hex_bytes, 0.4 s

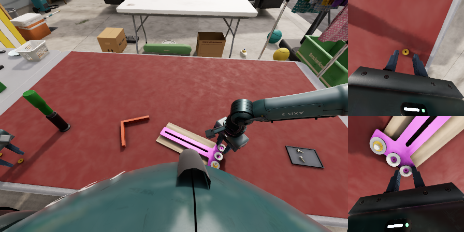R 194 520 264, 0 100 0, -50 0 87, 31. L -605 521 216, -1 100 0, -18 0 -98, 38. Base. Camera 1315, 0 78 63, 100 0 0

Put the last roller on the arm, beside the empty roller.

7FF801809800800800943800800800800800800A7B800800800
